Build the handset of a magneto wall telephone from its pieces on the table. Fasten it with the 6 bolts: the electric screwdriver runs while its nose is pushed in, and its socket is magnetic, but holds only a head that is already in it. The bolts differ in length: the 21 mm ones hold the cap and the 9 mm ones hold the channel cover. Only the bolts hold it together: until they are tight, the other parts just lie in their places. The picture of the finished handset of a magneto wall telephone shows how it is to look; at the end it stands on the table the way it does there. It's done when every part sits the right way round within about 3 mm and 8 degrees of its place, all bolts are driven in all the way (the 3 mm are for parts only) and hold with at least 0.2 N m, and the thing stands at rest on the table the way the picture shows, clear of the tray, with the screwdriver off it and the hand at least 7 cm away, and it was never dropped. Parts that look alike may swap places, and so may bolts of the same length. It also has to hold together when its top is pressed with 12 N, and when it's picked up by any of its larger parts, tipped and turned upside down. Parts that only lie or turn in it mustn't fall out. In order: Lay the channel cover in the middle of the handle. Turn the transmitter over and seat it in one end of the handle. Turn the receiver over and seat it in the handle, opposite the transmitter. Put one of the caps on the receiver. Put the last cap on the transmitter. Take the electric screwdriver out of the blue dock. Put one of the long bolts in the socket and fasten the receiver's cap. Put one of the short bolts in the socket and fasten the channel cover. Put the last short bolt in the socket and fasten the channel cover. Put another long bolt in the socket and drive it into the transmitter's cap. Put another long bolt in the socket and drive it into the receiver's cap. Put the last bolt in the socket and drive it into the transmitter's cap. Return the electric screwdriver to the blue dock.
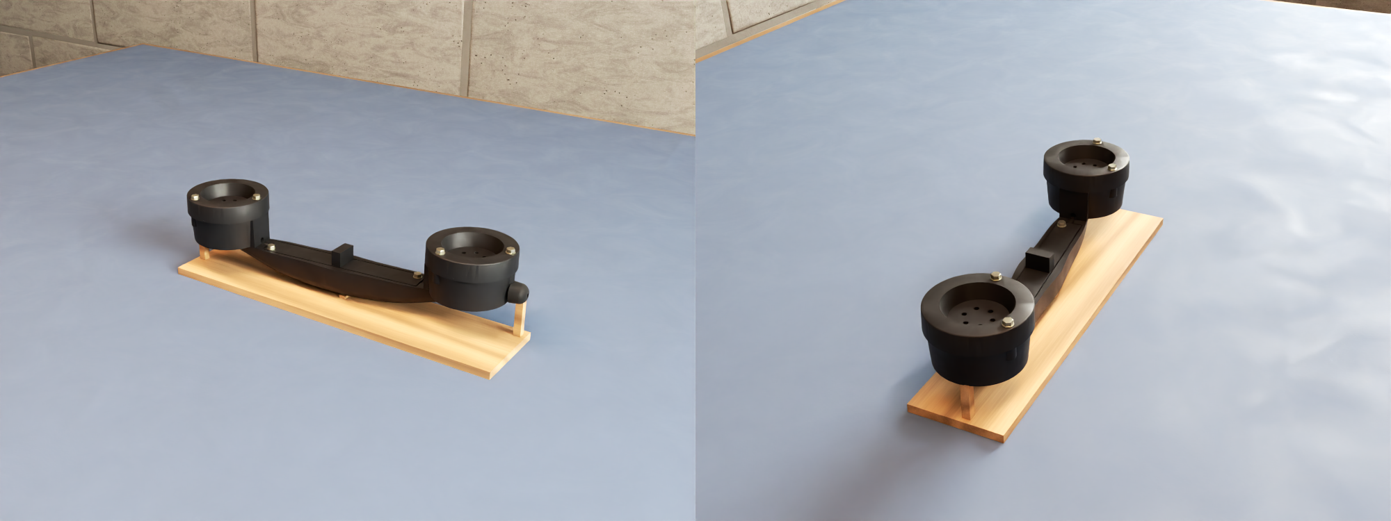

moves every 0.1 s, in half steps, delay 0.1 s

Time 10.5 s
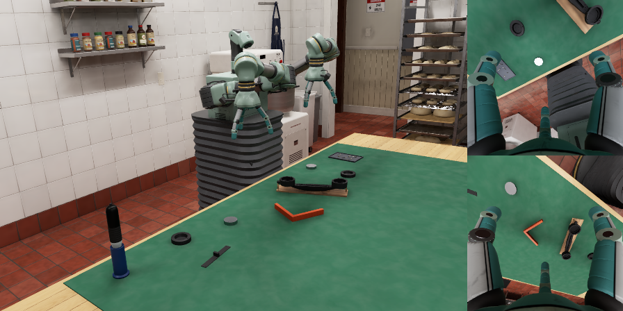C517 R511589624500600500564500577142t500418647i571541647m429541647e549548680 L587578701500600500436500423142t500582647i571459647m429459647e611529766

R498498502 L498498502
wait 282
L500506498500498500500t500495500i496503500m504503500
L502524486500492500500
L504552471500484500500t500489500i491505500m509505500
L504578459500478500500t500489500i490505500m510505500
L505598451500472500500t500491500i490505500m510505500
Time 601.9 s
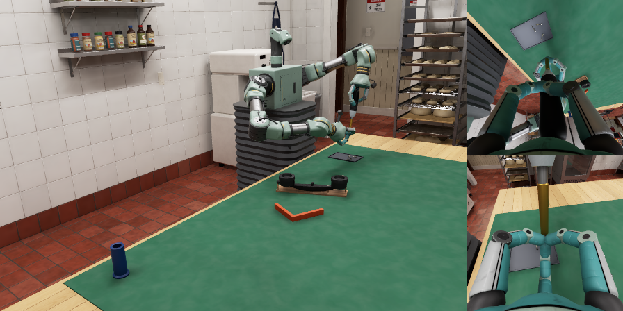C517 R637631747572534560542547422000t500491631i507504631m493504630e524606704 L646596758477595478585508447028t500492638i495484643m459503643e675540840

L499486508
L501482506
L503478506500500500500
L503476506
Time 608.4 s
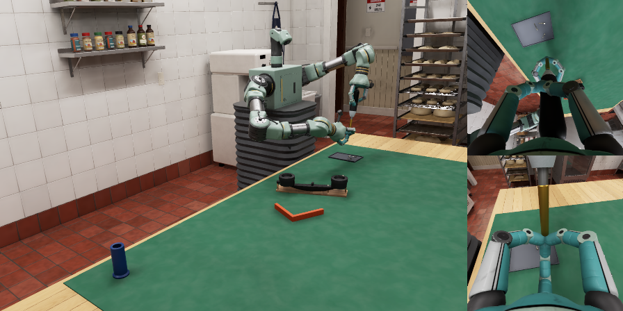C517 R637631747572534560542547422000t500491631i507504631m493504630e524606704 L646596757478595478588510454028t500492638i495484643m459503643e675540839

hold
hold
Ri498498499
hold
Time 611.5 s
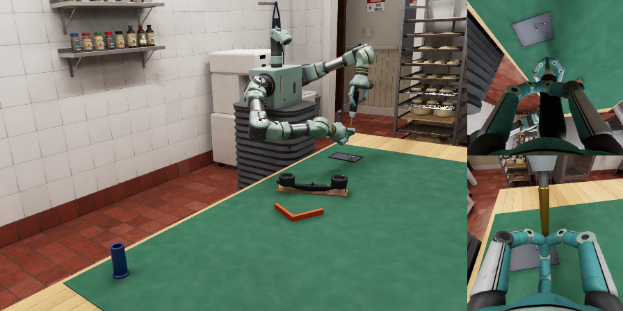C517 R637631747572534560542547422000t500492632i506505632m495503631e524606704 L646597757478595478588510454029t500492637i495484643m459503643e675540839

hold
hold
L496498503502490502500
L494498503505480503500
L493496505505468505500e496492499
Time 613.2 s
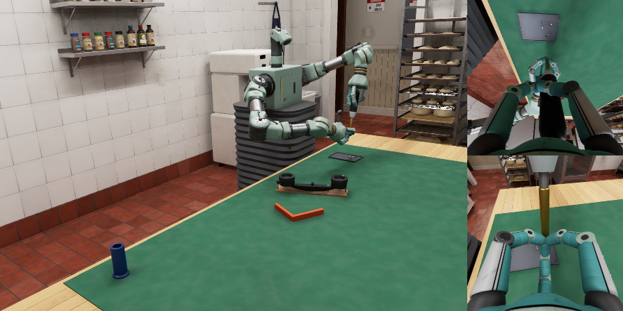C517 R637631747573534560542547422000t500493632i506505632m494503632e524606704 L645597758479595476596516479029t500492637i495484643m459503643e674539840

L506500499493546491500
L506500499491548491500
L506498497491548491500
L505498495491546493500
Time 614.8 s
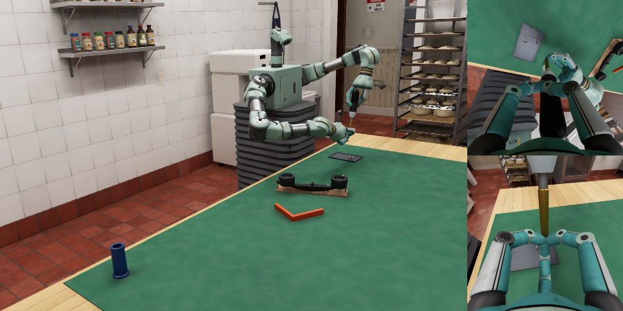C517 R637631747572534560542547422000t500493632i505505632m494503632e524606704 L648597754475595483526490404029t500492637i495484643m459503643e672541834

L499498494491546491500
L497498496491546491500
L495496495491546491500
L496494499493534495500
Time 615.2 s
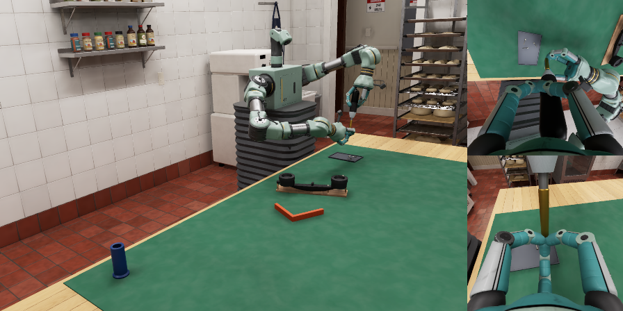C517 R637631747572534560541547422000t500493632i505505632m494503632e524606704 L648597752475596485499484401029t500492637i495484643m459503643e671541831

L496492501
L499490504498506500500
L499486506
L501480508
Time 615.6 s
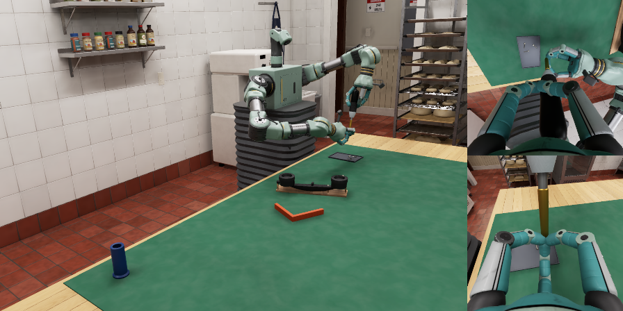C517 R637631747573534560542547422000t500493632i505505632m494503632e524606704 L648596751475596486483482403029t500492637i495484643m459503643e670541830

L501474508
L501476508
hold
Rt500504497i496496496m505498496
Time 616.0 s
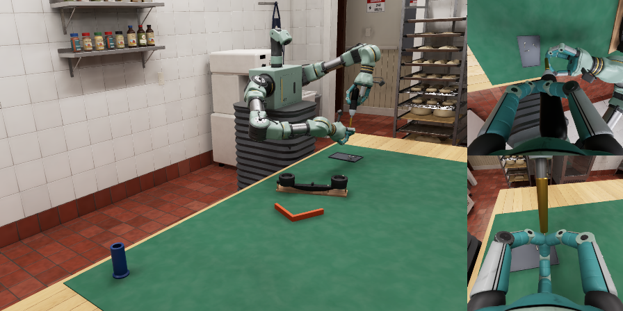C517 R637630747573534560542547422000t500493632i505505632m494503632e524606704 L648593752475596486483481403029t500492637i495484643m459503643e670539831

Rt500505497i495495495m506497496 L501496504
Ri494495495m507497496
Rm507497496
Rm507497495 L499496504
Rt500506497
hold
Rt500506496i493494494
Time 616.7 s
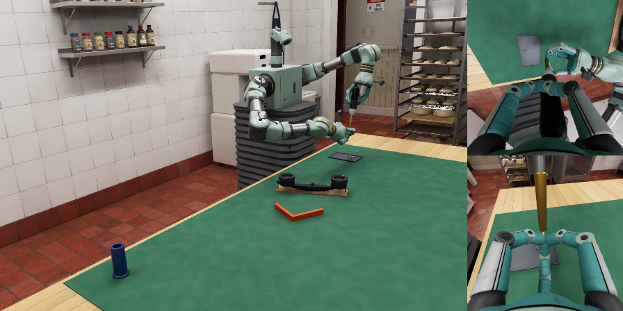C517 R637631747572534560542547422000t500493632i505505632m495503632e524606704 L648593752475596486484481403028t500492637i495484643m459503643e670539831

Rm507496495
hold
hold
hold
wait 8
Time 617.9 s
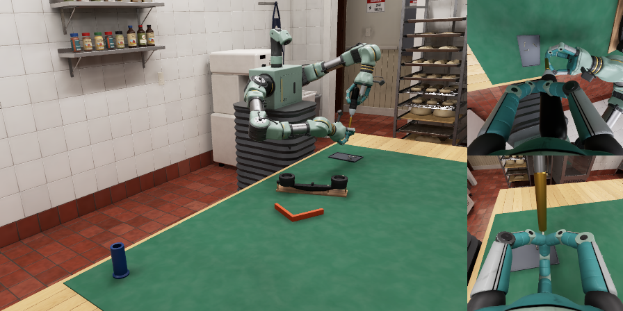C517 R637631747572534560542547422000t500494632i505504632m495502632e524606704 L648593752475596486484481403028t500492637i495484643m459503643e670539831

hold
hold
hold
hold
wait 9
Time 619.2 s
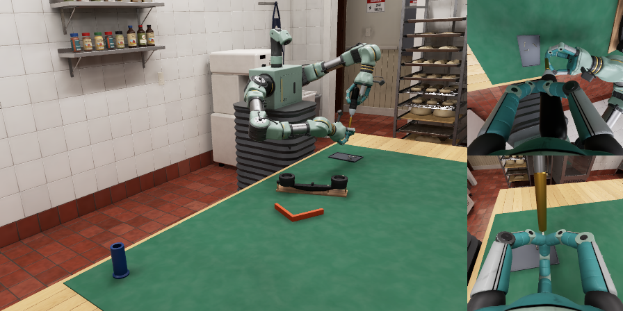C517 R637631747572534560542547422000t500494632i505504632m495502632e524606704 L648593752475596486483481403028t500492637i495484643m459503643e670539831

hold
hold
hold
hold
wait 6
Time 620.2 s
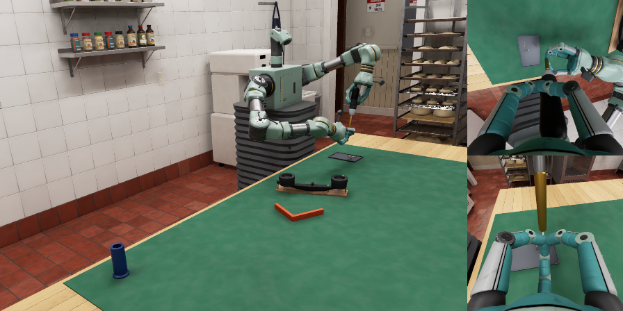C517 R637631747572534560542547422000t500494632i505504632m495502632e524606704 L648593752475596486484481403028t500492637i495484643m459503643e670539831

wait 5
R496496499501502504500t500503498i495496497m505498497 L501492504500504498500
R486496484507508521500t500505497i494495495m507497495 L503476506503524490500
R471496468516518542500t500504497i495496496m505498496 L505464507505546479500
R459494453523526559500t500505497i494495495m507497495 L503474504510564472500
R450494449524534569500 L500500498514572472500
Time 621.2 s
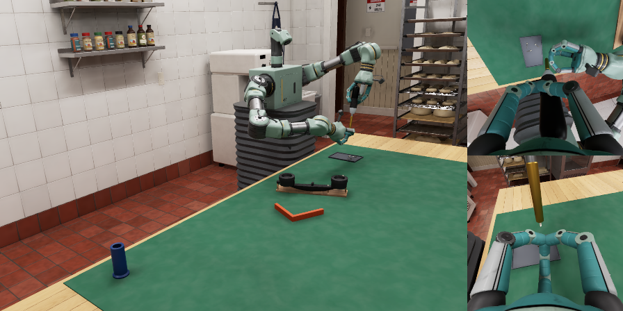C517 R635631745571539558534554423000t500494633i505504633m495502632e523603703 L649591753478597489472483405028t500492637i495484643m459503643e668536829

R446494447524538571500t500503497i496496496m505498496 L497528494515568476500
R446492449522542572500t500498499i501499499m500501499 L497538492513558480500
R444492451522546570500t500496500i504501500m497503500 L500530498508538489500
R443488454520550570500t500495500m496503500
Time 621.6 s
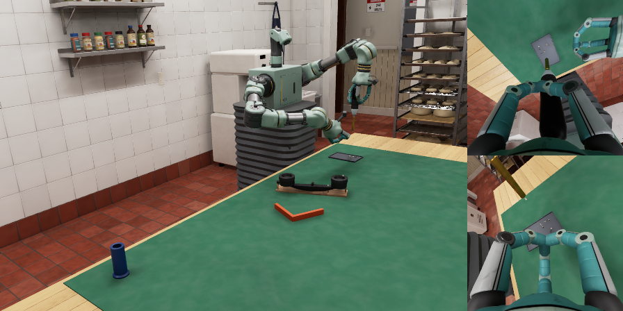C517 R626631735563558551493570429000t500494632i505504632m494502632e519590700 L649593752492600503437497423028t500492638i495484643m459503643e660533821

R441490454518554566500m497503501
R439490452513556565500t500498500i502501500m498502501
R441494454511558563500
R441494454509562561500t500499500i502501500m499501500
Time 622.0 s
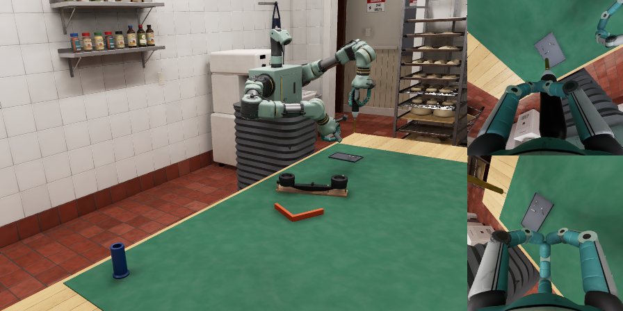C517 R616630727551575542447566446005t500489632i509505632m491505632e516580699 L649596752494600505430500428028t500492638i495484643m459503643e659534819

R443494456506564558500m499500500 L498496502
R443490456504566554500t500499500m499500500
R443488456500568553500m499500500e502458500
R441488456497570551500t500499500m499501500
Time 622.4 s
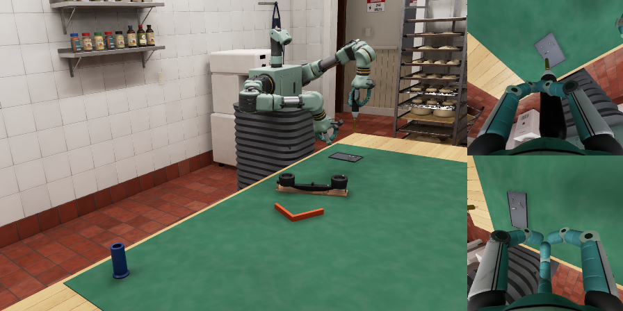C517 R606630718536588530413544475007t500488632i510506632m490506632e514574698 L649596752494600505430500428028t500492638i495484643m459503643e659534819

R441490456493572548500i501500500
R441492456490574544500t500499500i501501500m499501500
R441494456488574542500t500499500
R443496456485574538500t500499500i501501500m499500500
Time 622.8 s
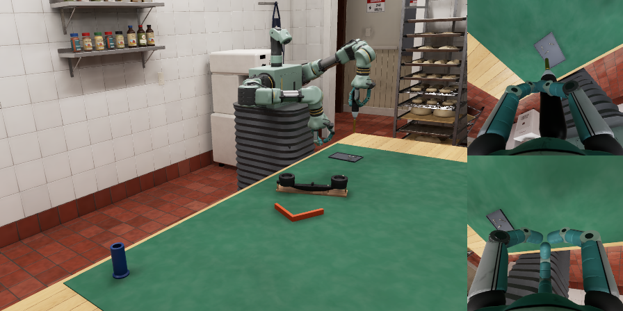C517 R596629710519597516402517514009t500487632i511506633m489507633e514568699 L649596752494600505430500428028t500492638i495484643m459503643e660533819

R448496461483568535500m499500500
R455496468484558527500
R471496482488538518500
R485496492
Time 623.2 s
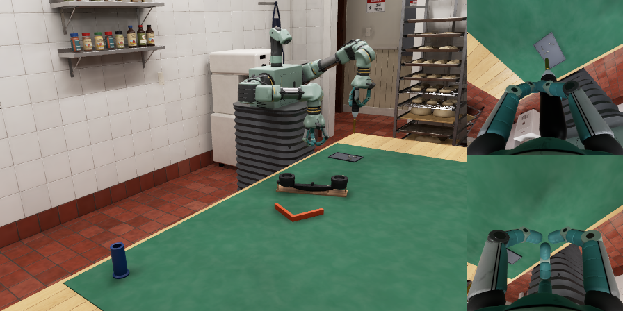C517 R586629702503600503414501551011t500486632i512507633m488507633e514564699 L649596752494600505430500428028t500492638i495484643m459503643e660533819

hold
hold
hold
hold
hold
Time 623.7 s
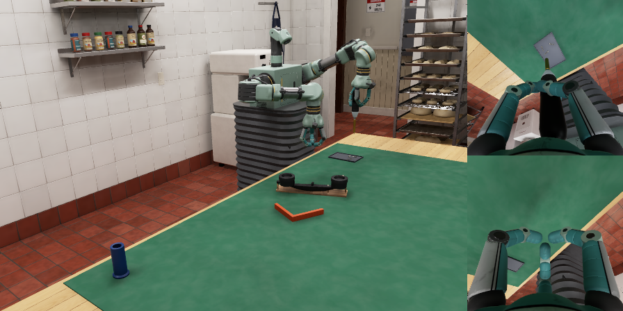C517 R584629701499600501418499558011t500486632i512507633m488507633e514564699 L649596752494600505430500428028t500492638i495484643m459503643e660533819

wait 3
B500496500
B500489500
B500482500
B500475500
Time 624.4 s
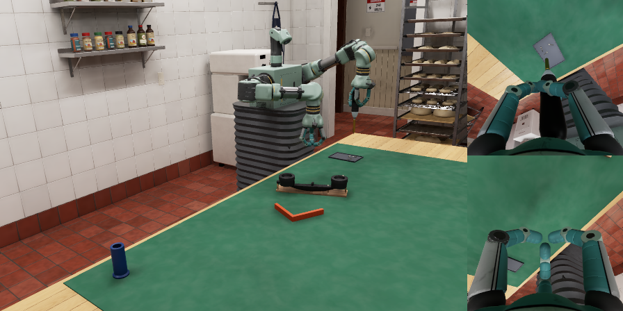C517 R583629700499600500418499558011t500486632i512507633m488507633e513564698 L648596750494600505430499428028t500492638i495484643m459503643e658533818

B500468500
B500461501
B500456501
B500451501
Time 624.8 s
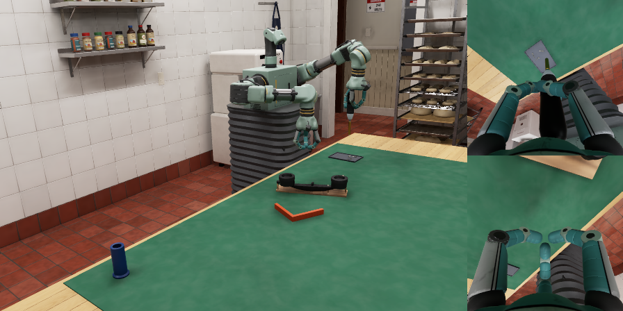C517 R574629689499600501418499558011t500486632i512507633m488507633e505564688 L639596740494600505430500428028t500492638i495484643m459503643e651533809

B500446500
B500441501
B500437501
B500435501
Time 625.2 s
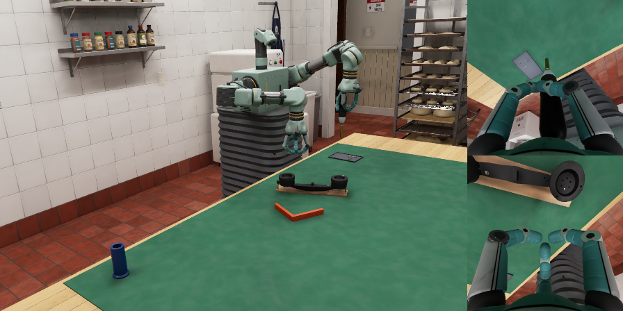C517 R560629672499600501418499557011t500486632i512507633m488507633e492564672 L625596723494600505431500428028t500492638i495484643m459503643e637533793

B499432500
B499431501
B500430501
B500430501
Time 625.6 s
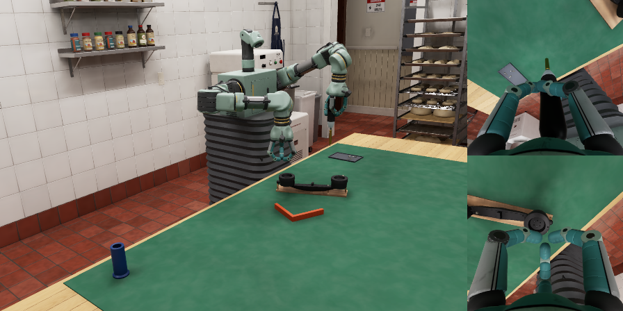C517 R542629651499600501418499557011t500486632i512507633m488507633e475564651 L607596702494600505431500428028t500492638i495484643m459503643e619533772

B500430500
B500431501
B500434501
B500437501
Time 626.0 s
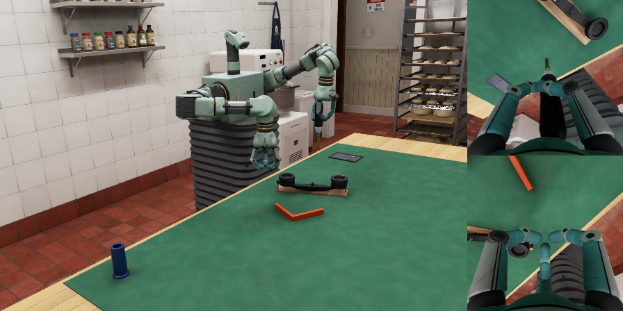C517 R525629630499600501418499557011t500486632i512507633m488507633e457564630 L589596681494600505431500428028t500492638i495484643m459503643e601533751

B500440500
L501494506500500500500 B500444501
B500449501
B500454501
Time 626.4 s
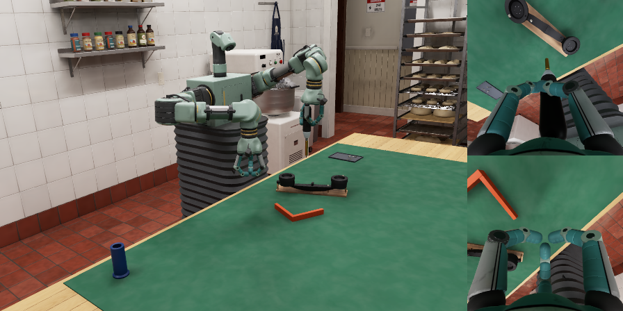C517 R510629612499600501418499557011t500486632i512507633m488507633e442564611 L574596663494600505431500427028t500492638i495484643m459503643e586533733

B500460500
B500467500
B500473500
L501496508 B500480500
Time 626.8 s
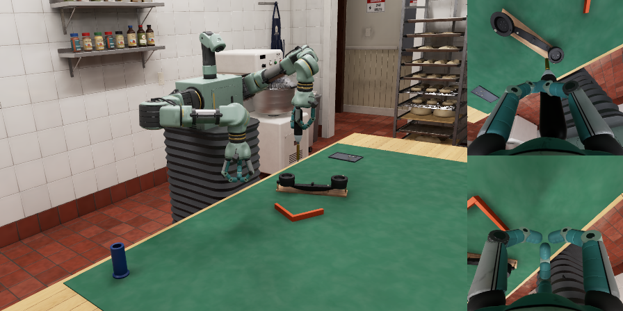C517 R500629600499600501418499557011t500486632i512507633m488507633e431564598 L564596651495600505431500428028t500492638i495484643m459503643e575533720

B500487500
hold
hold
hold
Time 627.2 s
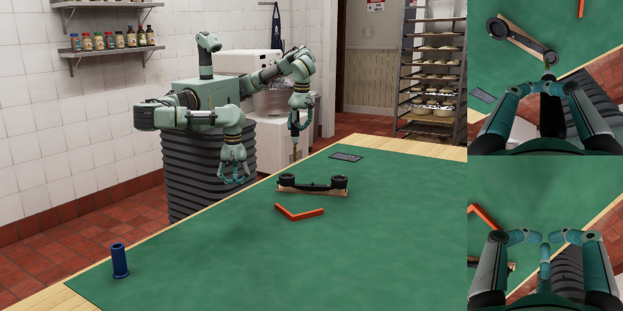C517 R497629596499600501418499557011t500486632i512507633m488507633e428564594 L561596648495600505431500428028t500492638i495484643m459503643e571533716

hold
hold
hold
hold
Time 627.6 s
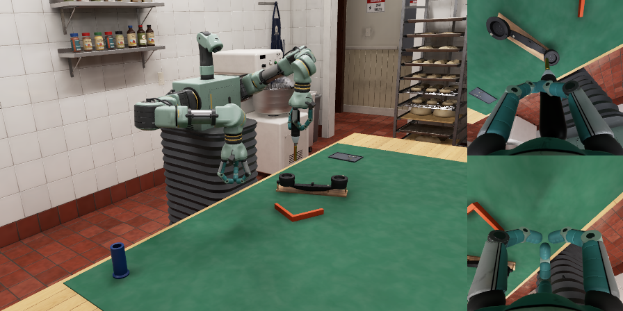C517 R497629597499600501418499557011t500486632i512507633m488507633e428564594 L562596648495600505431500427028t500492638i495484643m459503643e571533716

hold
hold
hold
hold
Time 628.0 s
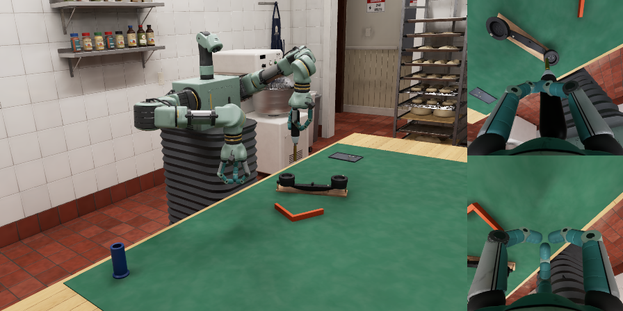C517 R497629597499600501418499557011t500486632i512507633m488507633e427564594 L562596648495600505431500427028t500492638i495484643m459503643e571533716

hold
hold
hold
hold
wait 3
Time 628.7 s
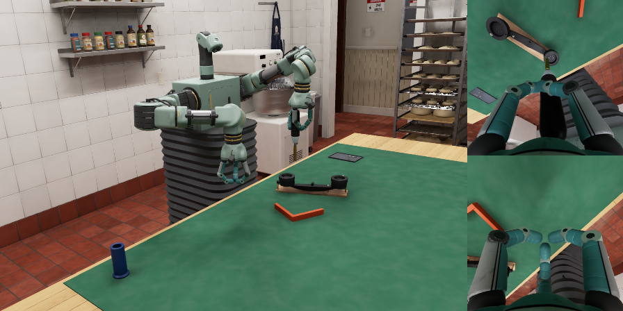C517 R497629597499600501418499557011t500486632i512507633m488507633e428564594 L562596648495600505431500427028t500492638i495484643m459503643e571533716

hold
hold
L501504504
L503522506
L507540507
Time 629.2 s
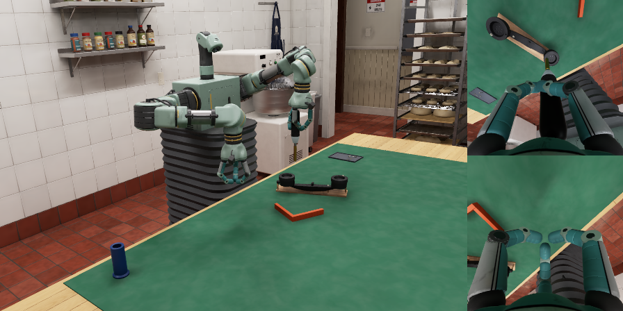C517 R497629597499600501418499557011t500486632i512507633m488507633e428564594 L562596648495600505431500428028t500492638i495484643m459503643e571533716

L510552511
L510552511
L508544511
L505530509
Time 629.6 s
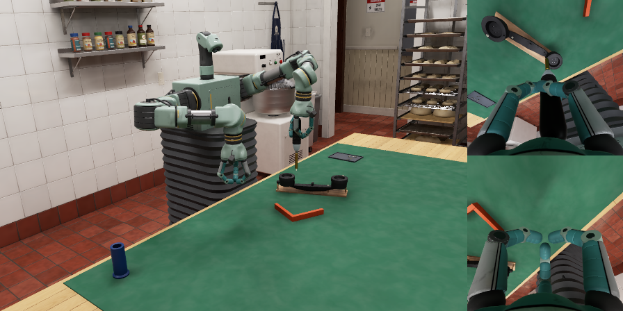C517 R497629597499600501418499557011t500486632i512507633m488507633e428564594 L563605649495600505431500427028t500492638i495484643m459503643e574538716

hold
hold
hold
hold
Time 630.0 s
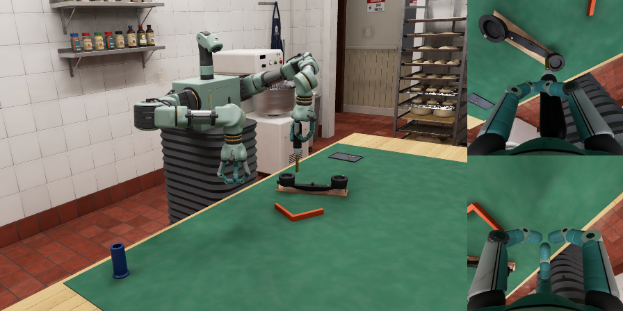C517 R497629597499600501418499557011t500486632i512507633m488507633e427564594 L564608650495600505431500427028t500492638i495484643m459503643e576540716

hold
hold
L499496504
hold
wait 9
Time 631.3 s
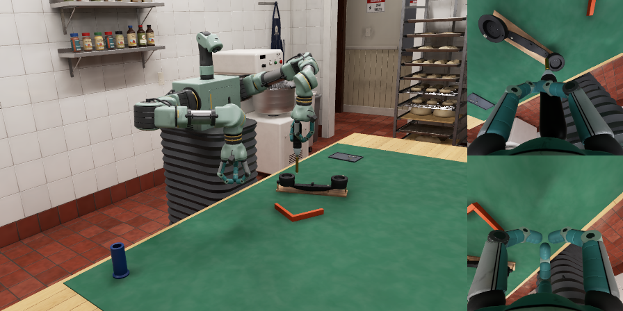C517 R497629597499600501418499557011t500486632i512507633m488507633e427564594 L564608650495600505431500427028t500492638i495484643m459503643e576540716

hold
hold
hold
hold
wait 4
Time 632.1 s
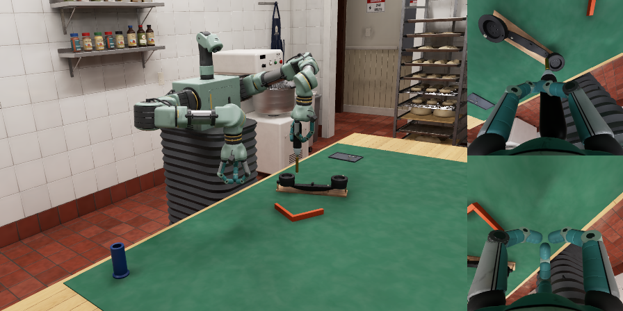C517 R497629597499600501418499557011t500486632i512507633m488507633e427564594 L564608650495600505431500427028t500492638i495484643m459503643e576540716

hold
hold
hold
hold
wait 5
